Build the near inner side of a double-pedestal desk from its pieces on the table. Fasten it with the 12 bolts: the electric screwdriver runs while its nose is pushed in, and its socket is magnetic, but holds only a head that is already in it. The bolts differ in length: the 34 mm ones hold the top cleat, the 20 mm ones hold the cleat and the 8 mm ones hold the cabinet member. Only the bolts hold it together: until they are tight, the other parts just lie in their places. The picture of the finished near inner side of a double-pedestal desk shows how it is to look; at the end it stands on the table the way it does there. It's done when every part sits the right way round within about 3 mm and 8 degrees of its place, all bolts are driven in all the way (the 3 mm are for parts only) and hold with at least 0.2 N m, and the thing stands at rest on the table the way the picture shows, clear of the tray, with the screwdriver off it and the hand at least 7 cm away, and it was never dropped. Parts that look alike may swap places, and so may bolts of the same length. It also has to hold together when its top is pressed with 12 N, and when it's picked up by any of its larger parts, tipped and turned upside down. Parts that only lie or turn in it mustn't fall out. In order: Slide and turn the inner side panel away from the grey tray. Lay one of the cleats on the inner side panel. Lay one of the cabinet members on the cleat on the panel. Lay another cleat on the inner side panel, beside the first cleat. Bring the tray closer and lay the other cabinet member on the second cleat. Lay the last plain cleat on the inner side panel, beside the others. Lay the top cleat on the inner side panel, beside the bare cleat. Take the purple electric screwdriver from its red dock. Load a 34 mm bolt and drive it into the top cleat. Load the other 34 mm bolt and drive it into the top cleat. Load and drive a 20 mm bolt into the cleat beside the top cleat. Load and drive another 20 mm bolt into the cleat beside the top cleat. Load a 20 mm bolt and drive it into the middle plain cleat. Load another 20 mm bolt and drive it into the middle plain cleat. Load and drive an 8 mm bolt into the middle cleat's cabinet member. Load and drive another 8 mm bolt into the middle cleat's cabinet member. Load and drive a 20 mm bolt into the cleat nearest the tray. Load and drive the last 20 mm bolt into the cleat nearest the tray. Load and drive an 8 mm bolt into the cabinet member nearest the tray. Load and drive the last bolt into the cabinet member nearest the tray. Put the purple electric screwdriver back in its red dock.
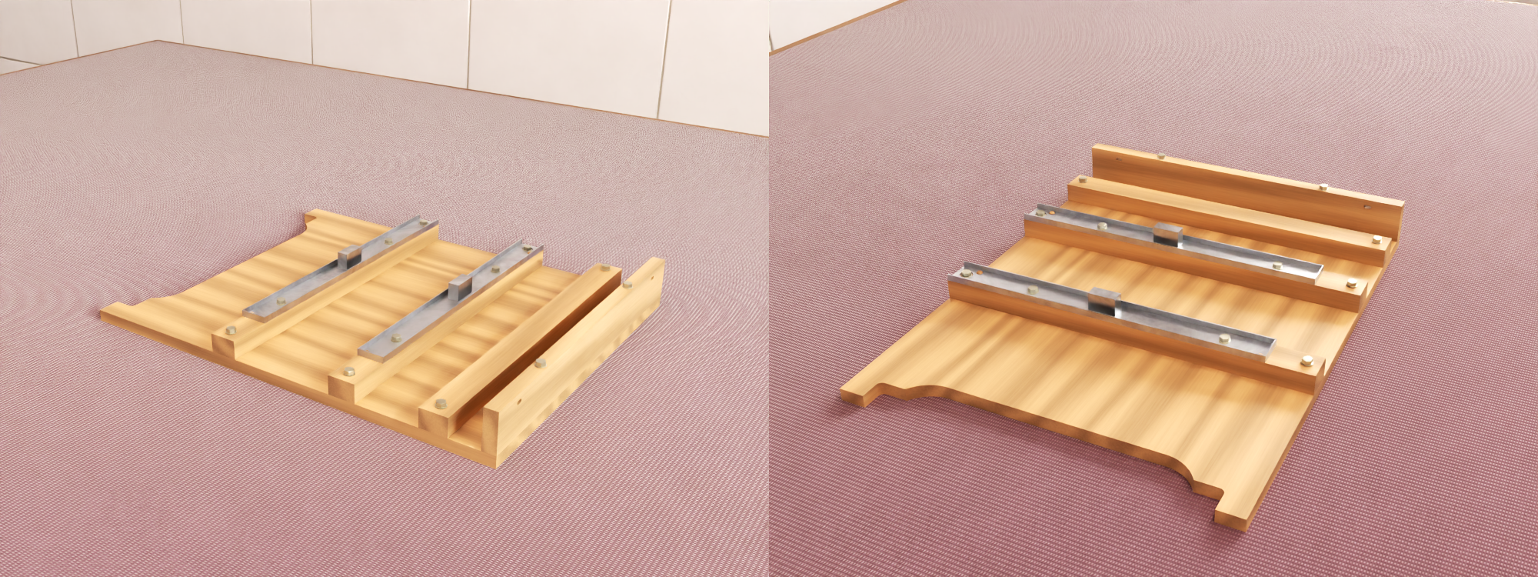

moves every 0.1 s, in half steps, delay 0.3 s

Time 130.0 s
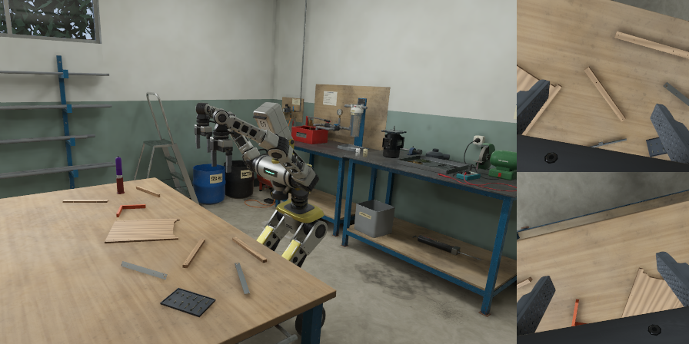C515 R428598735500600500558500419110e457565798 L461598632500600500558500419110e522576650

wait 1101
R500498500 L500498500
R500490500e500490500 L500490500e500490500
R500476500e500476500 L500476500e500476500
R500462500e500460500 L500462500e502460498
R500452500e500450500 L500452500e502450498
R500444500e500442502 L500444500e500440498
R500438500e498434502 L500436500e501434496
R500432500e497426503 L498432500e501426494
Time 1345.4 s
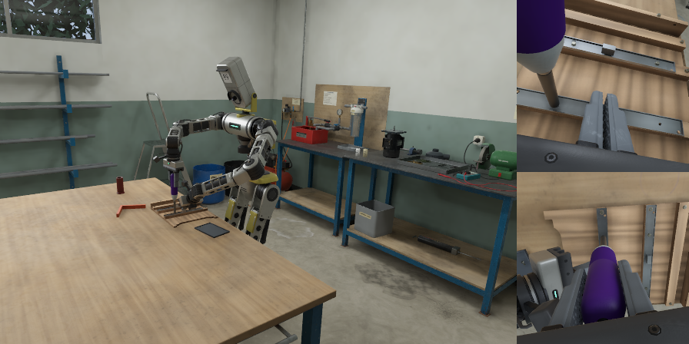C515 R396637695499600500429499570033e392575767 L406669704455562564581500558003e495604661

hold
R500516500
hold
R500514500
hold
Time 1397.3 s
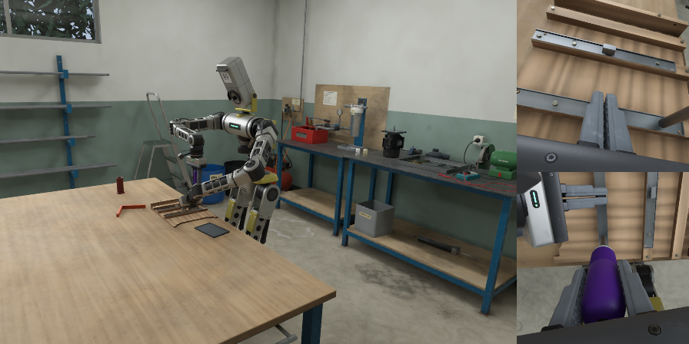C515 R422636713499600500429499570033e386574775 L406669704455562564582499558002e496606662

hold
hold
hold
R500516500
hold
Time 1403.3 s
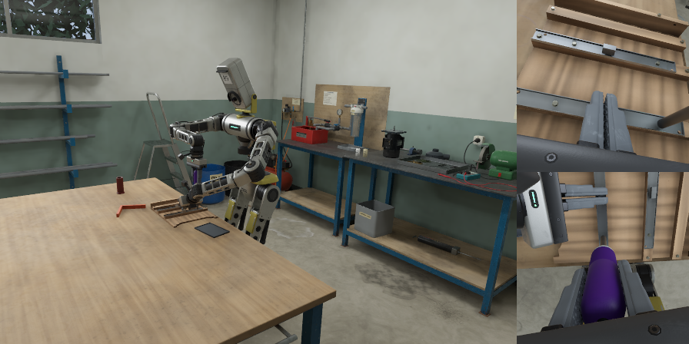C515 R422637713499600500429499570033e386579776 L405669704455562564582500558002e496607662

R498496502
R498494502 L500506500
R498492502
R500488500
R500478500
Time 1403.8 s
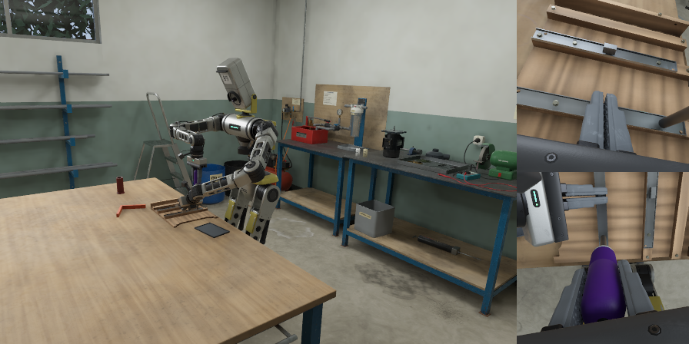C515 R422636713499600500429499570033e386578776 L405669704454562564581500558002e496607662

R500472498
R498464498 L502500500
R498454500 L504492499498500498505
R500446500 L510472490495498495500
R502444502 L523456479492494488505
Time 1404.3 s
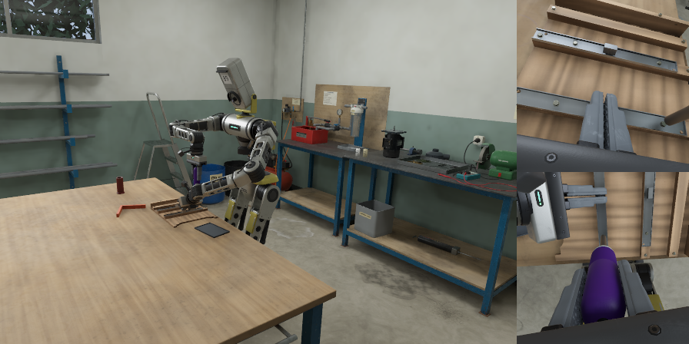C515 R422631713499600500429499570033e385575776 L405669704455561564581499558002e497607662

R502442500 L543452463484490478500
R500442500 L561454448478488468500
R500444498 L569452438475484464500
R500452500 L572454434473482463504
R500464500 L578454434471480463500
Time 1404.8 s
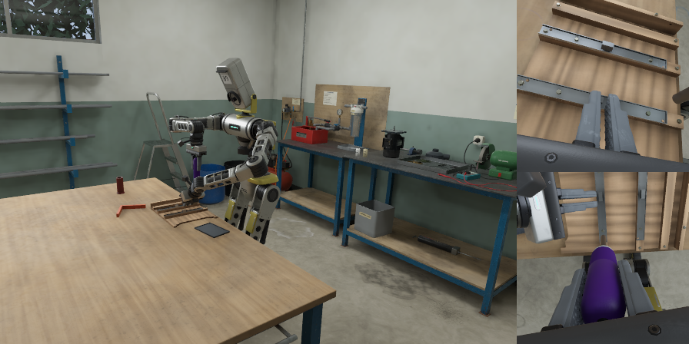C515 R422617713499600499429499570033e385568775 L412661698460572556578495562007e502593655

R500476500 L582454434471480465500
R502486500 L581454430469478466500e539444492
L580454428469478466500
L577452433468478468500
R500498500 L573452440470480471504
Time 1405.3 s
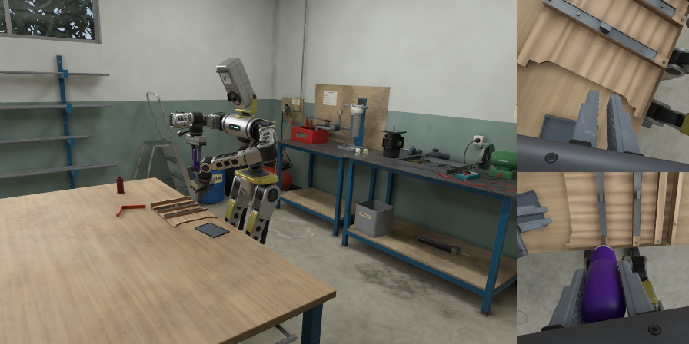C515 R422608713499600500429499570033e386564775 L430649682477592532564490576011e512579651

L557464455476484478500
L536478469485490486497
L516490485492496492500
L505496495
hold
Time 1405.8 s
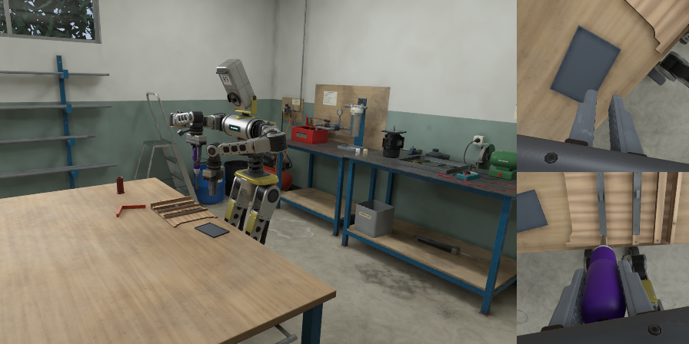C515 R422607714499600500429499570033e386564775 L449637666497600503547498588015e521570651

hold
hold
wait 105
R497498503
R493500511
R485504523
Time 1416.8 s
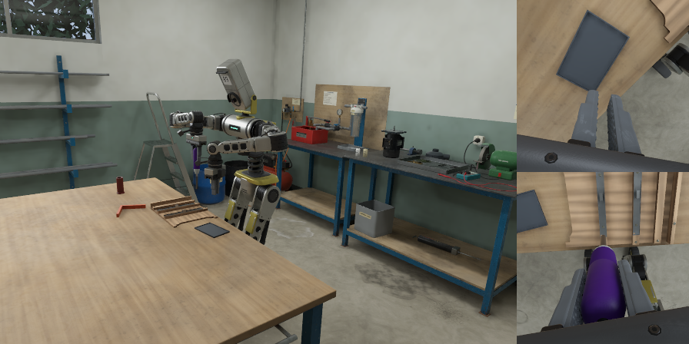C515 R422607714499600500429499570033e386564775 L451636664501600500545500589012e521570651

R474508535
R461510547
R452510559
R446510568
R441512573
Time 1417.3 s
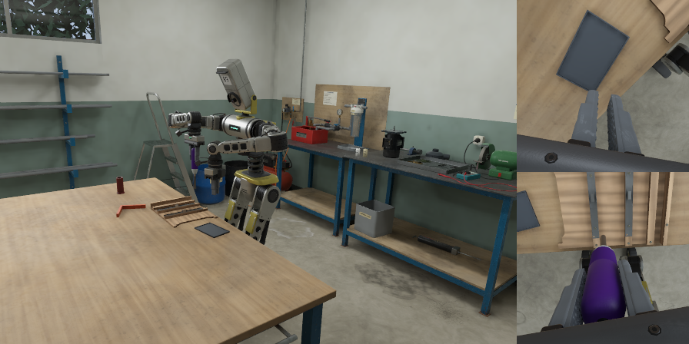C515 R416609721499600499429499570033e381566783 L451636664501600500545500589012e521570651

R439514572
R440514575
R442514575
R442512575
R445514574
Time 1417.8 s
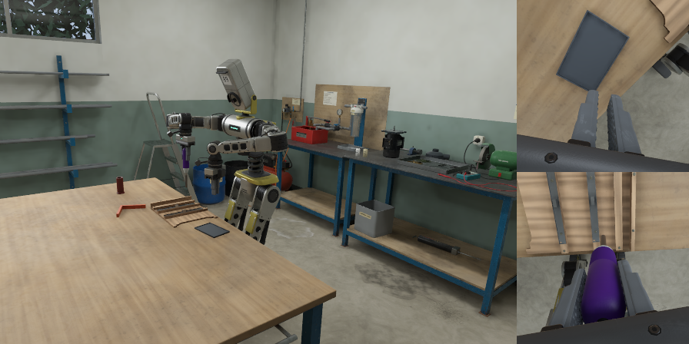C515 R401613740499600499429500570033e374569806 L451636664501600500545500589012e521570651

R445514574
R445516572
R443514569
R448512560
R458508550
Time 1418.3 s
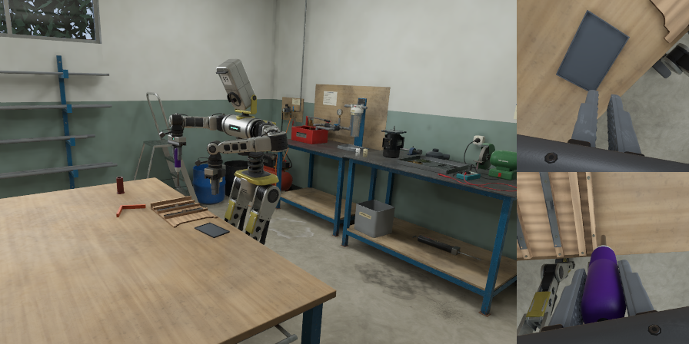C515 R385617759499600499429500570033e375573831 L451636664501600500545500589012e521570651

R469506536
R478504526
R488502516
hold
R500498500
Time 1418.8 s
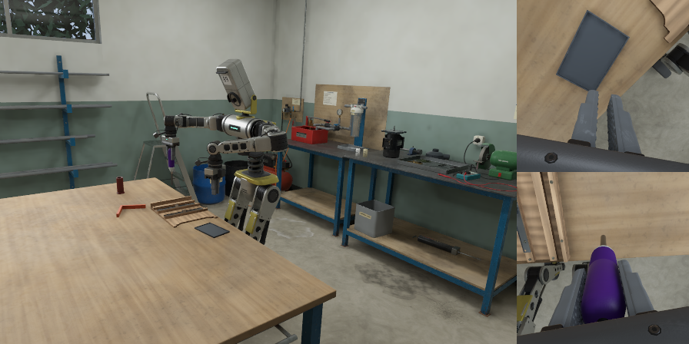C515 R376620771499600500429499570033e379574843 L451636664501600500545500589012e521570651

hold
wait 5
R500498498 L502500498 B500500504
R502498492500498500500 L509500498500498500500 B499500510
R502498484500496500500 L516500493500496500500 B498500518
R503496478500494500500 L522500493500494500500 B497500524
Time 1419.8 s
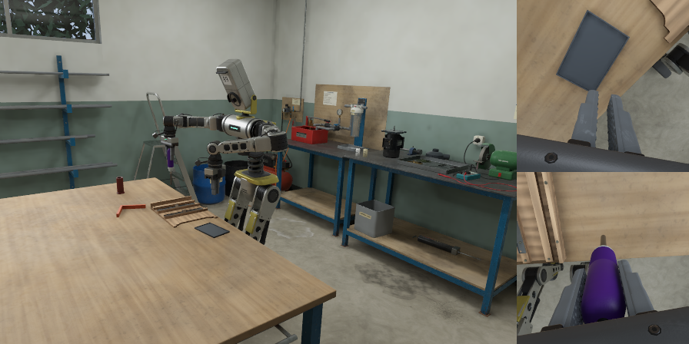C515 R374620772499600500429499570033e379574844 L452636664501600500545500589012e522570651

R504496474500494500500 L526500494500494500500 B496500531
R504498474500494500500 L526500494500494500500 B495500538
R505498477500494502500 L526500495500494500500 B495500544
R505498477500494502500e495494476 L526500495502494500500 B494500550
R505498479500494500500 L523500497502494500500 B493499555
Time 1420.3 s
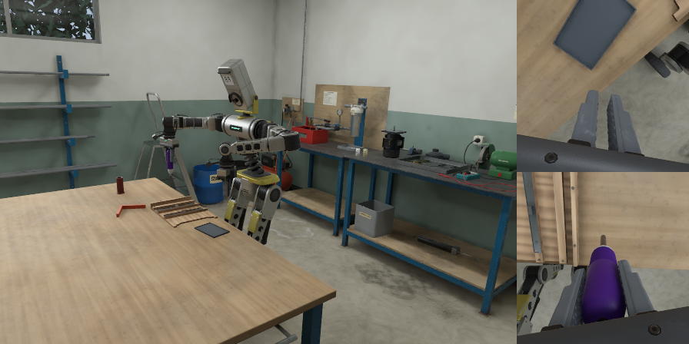C515 R378620756499600500419500559033e373574828 L470636660501600500531500595012e541570657

R507496479 L523500499500494500500 B492499560
R508496481500496500500 L522498501498494500500 B492499565
R508498481500494500500 L520500500500496500500 B492500570
R510498484500494500500 L520500500500496500500 B492500574
R509498486 L518500502500496500500 B491500577
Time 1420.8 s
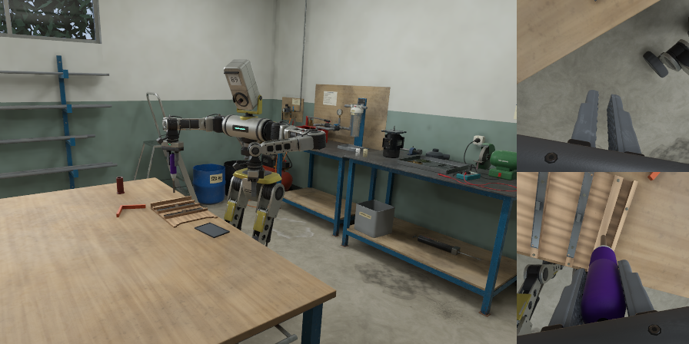C515 R390620730499600499407499536033e368574799 L504636662501600500505500600012e574571677

R508498490498498500500 L516500504500496500500 B490499580
R508498492498496500500 L511500505 B490499582
R508496494 L509500504500498500500 B490499584
R506498493500498502500 L507500504500498500500 B490499585
R505498495 L507500504 B490499586
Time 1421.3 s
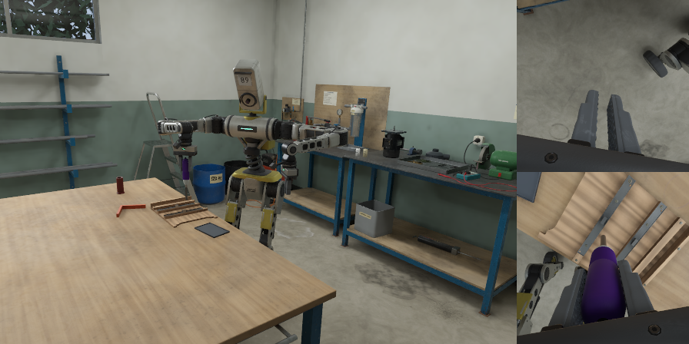C515 R412620706500600499400500508033e371574769 L541636673500600500476500597012e600571704

L505500503500498498500 B490499586
R502496500 B490499586
L500500500500500500500 B490499584
R498498502 L498500500 B490500582
R495498503 L497500497 B490500580
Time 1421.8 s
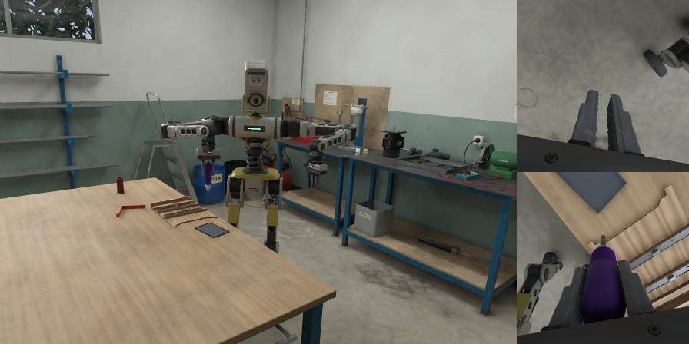C515 R447620686499600498404499471033e388574728 L579636702501600501443500582012e625571757

R493498503 L495500495500502500500 B491499578
R491498502500502500500 L494498492 B491499575
R487498503500504500500 L492498490500502500500 B492499570
R487498503500504500500 L492500488500504500500 B492500566
R485498503500504500500 L493500486500504500500 B493500561
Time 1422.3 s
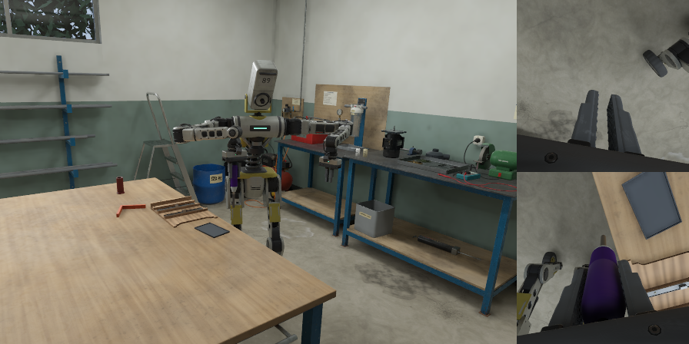C515 R478620681500600498416499445033e410574705 L600636734500600501422500563012e629571799

R483498502500504500500 L493500484500504500500 B493500556
R482498500500504500500 L492500482500504500500 B494499550
R478498499500504500500 L490500481500506500500 B495500545
R478498499500504500500 L490500479500506500500 B495500539
R480498500502506500500 L493500478500506500500 B496500532
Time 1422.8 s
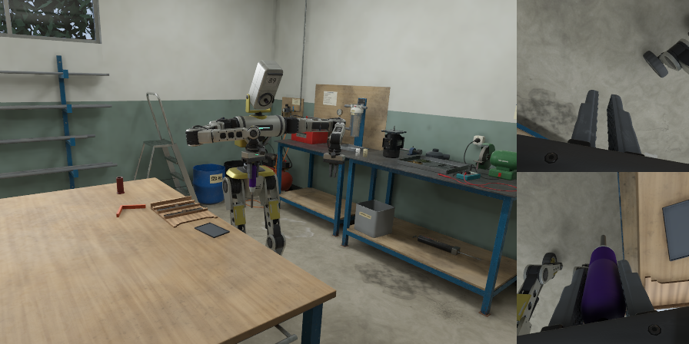C515 R498620683500600498428499431033e426574693 L608636758500600501412500547012e624571827

R478498499502506500500 L491498477500506500500 B497500525
R474498498500506500500 L491498475500506500500 B498500518
R474498498500506500500 L491500475500506500500 B499500512
R474498498500508500500 L491500475500506500500
R476498499500506500500 L493500476500506500500
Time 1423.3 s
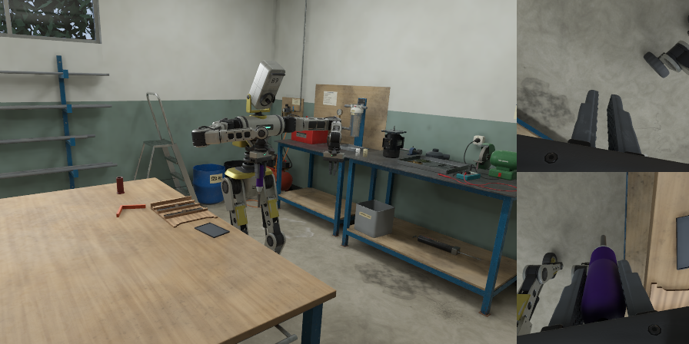C515 R504620685500600499432499426033e432574689 L610636766500600501409500542012e621571836

R480498500500504500500 L494502480e503492476
R488498499 L496500489500502500500
R494498501500502500500 L497500495500502500500
hold
L500500500
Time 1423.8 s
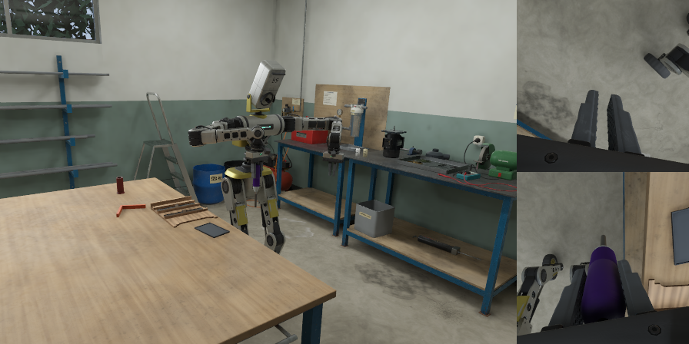C515 R499620685500600499430499429033e427573690 L608636761500600501411499545012e622569831

hold
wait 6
B496500500
B485500501
B470500502
R499496504 L498498508 B455500503
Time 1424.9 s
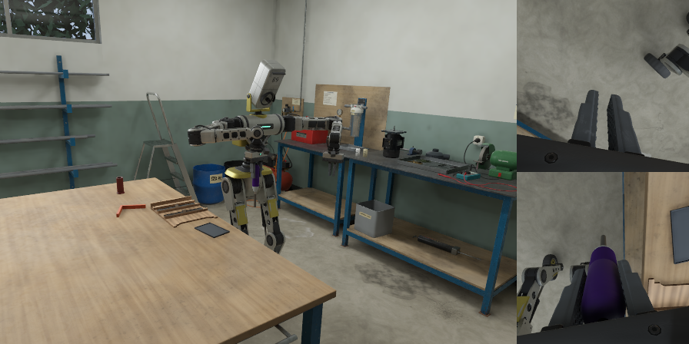C515 R499620685500600499429499429033e427573691 L608636761500600501411499545012e622570831

R501496504 B446500503
B443500503
B446500503
B454500503
B467500502
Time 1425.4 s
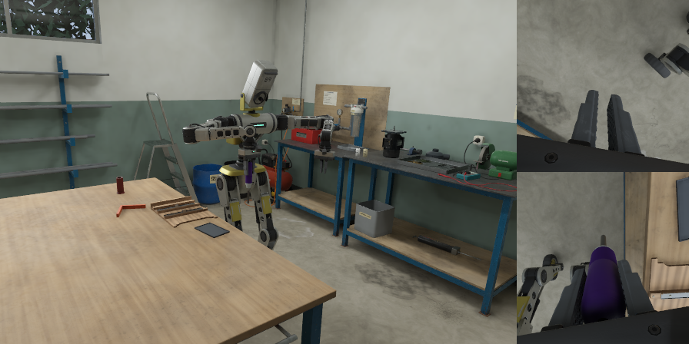C515 R487620705500600499430499429033e415573709 L595636782500600501411499545012e608570852

R500498498 L501500496 B483500501
R499500496 L501502494
R499500496 L501502494
hold
hold
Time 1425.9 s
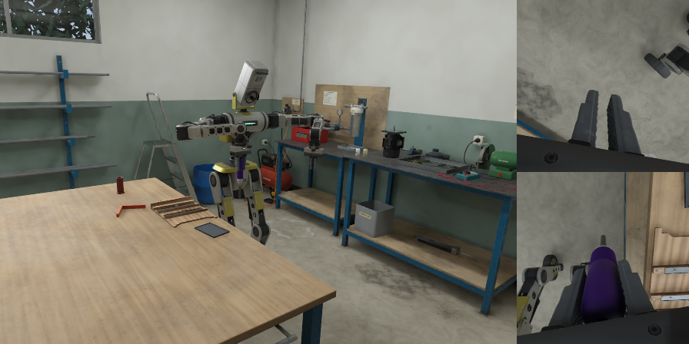C515 R478620717500600498430499428033e406573721 L586636795500600501410500544012e599570865

hold
hold
hold
hold
hold
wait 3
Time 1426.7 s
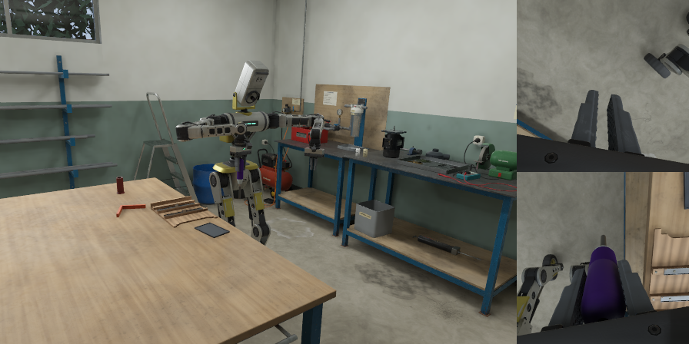C515 R479620716500600499430499428033e407573721 L586636795500600501410499544012e599570865

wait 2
R498498500 L498500498 B501500495
R490498500500502500500 L496500491500502500500 B502500488
R480498500500506500500 L494500480500506500500 B504500479
R473498500500508500500 L490500473500508500500 B506500470
R471498500500508500500 L488500471500506500500 B507500462
R469498501500506500500 L488500473500506500500 B508500455
R470498504500506500500 L487500475500508500500 B510499448
